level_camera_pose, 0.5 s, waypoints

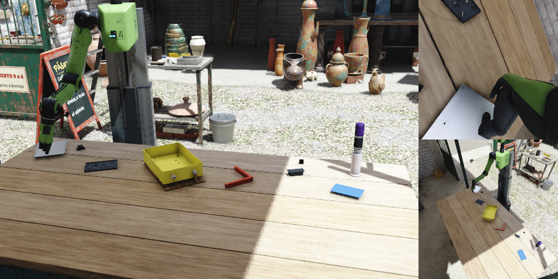R -817 790 1951, -33 84 42, 5 47 -88, 21, tips 17 21 106, 17 72 107, 6 43 74, -10 40 66. Base. Camera 1590, -1 37 93, 100 3 0
R296697738467584542505547412021t500500500i500500500m500500500r500500500 B500500500

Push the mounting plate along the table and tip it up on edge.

R296704738468585542504546411021
